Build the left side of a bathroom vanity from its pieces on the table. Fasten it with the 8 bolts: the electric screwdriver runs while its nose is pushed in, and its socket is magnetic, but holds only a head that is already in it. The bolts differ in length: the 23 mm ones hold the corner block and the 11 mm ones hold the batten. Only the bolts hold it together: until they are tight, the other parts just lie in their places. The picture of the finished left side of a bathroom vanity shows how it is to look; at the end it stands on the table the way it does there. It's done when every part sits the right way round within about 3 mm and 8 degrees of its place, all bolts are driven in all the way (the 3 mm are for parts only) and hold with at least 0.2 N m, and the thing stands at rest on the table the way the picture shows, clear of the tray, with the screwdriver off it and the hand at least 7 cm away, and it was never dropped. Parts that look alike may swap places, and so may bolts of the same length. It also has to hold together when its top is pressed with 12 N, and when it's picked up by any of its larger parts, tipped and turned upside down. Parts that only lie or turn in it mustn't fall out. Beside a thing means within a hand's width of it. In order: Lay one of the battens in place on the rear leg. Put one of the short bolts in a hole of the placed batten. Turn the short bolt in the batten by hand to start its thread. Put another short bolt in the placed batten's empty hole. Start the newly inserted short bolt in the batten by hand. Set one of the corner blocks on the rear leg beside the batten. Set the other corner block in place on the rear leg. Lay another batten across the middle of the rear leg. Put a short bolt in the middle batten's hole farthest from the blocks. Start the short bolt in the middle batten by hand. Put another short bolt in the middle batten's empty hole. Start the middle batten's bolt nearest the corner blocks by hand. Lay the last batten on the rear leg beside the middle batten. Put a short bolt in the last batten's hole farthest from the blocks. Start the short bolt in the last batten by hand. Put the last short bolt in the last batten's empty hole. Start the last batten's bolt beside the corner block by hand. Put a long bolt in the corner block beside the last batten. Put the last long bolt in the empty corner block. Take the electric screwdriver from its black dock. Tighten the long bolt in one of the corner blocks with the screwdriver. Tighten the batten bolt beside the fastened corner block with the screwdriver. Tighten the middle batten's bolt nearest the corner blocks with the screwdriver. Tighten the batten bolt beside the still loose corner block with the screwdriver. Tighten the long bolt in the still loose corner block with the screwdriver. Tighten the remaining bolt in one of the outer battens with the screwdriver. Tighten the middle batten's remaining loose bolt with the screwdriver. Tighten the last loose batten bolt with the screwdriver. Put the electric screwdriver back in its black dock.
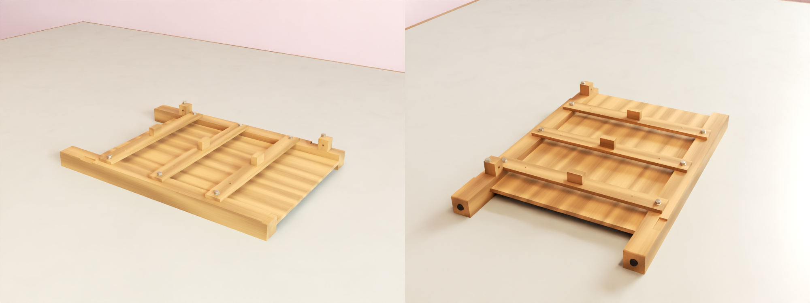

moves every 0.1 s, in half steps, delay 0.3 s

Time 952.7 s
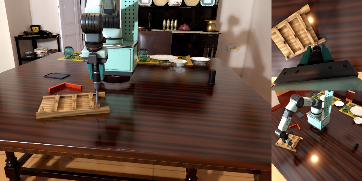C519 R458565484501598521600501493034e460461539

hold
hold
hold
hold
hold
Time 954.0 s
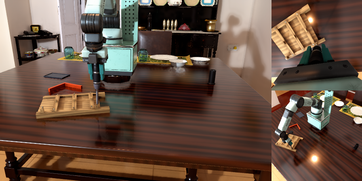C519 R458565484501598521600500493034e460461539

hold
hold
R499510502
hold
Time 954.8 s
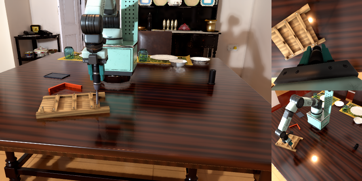C519 R458566484501598521600500493034e460461539

hold
R499510502
hold
hold
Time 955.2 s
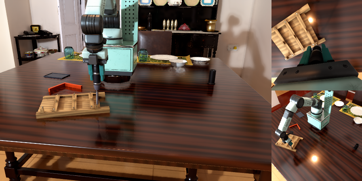C519 R458566484501598521600501493034e460462539

R502512501
hold
hold
R499510502
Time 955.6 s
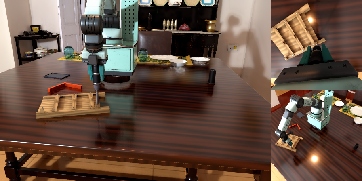C519 R458566484501598521600500493034e460462539

hold
hold
R502510501
R502512501
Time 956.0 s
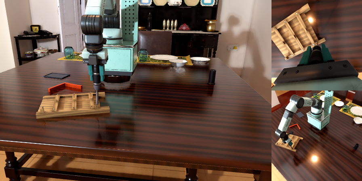C519 R458566484501598521600500493034e460462538

hold
hold
hold
hold
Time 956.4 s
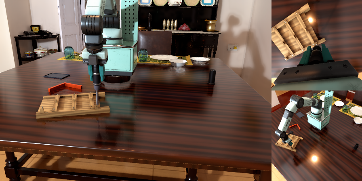C519 R458566484501598521600501493034e460462538

R501510503
hold
hold
hold
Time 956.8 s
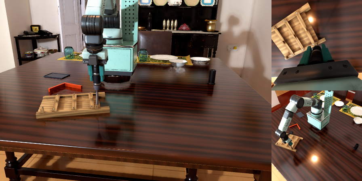C519 R458566484500598520600501493034e460462538

R501512503
hold
hold
hold
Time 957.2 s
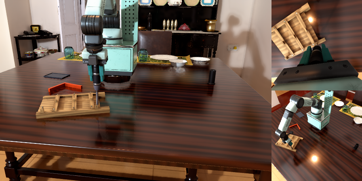C519 R458566484501598520600501493034e460462538

hold
hold
R501510503
hold
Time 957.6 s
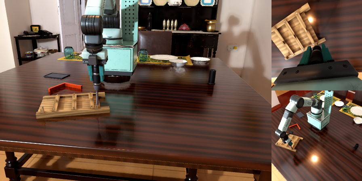C519 R458566484501598520600501493034e460462538

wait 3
Re485504497
hold
R501510503
hold
hold
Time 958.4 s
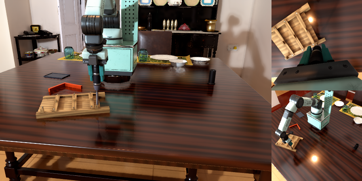C519 R458566484501598520600501493034e459462539

hold
hold
hold
hold
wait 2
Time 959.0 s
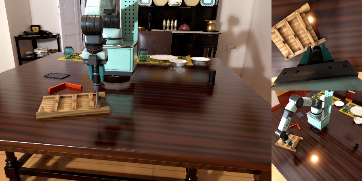C519 R458566484501598520600501493034e459462539

hold
hold
hold
hold
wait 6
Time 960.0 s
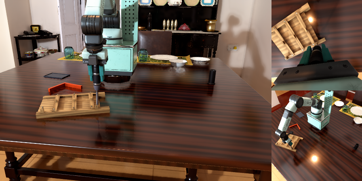C519 R458566484501598520600501493034e459462539

hold
hold
hold
hold
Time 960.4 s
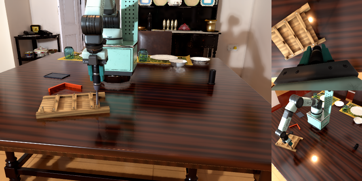C519 R458566484501598520600501493034e459462539

hold
hold
hold
hold
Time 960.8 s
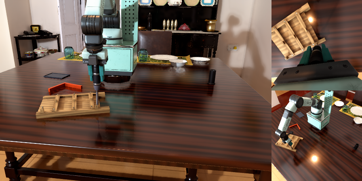C519 R458566484501598520600501493034e459462539

hold
hold
hold
hold
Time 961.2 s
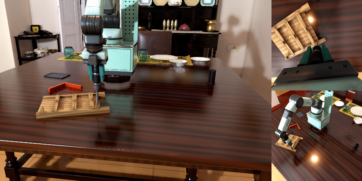C519 R458566484501598520600501493034e459462539

hold
hold
hold
hold
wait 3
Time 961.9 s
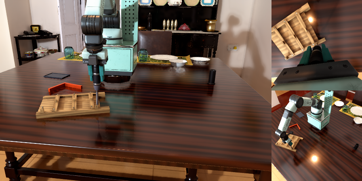C519 R458566484501598520600501493034e459462539

hold
hold
hold
hold
hold
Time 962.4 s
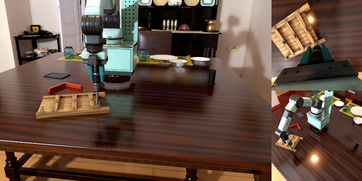C519 R458566484501598520600501493034e459462539

hold
hold
hold
hold
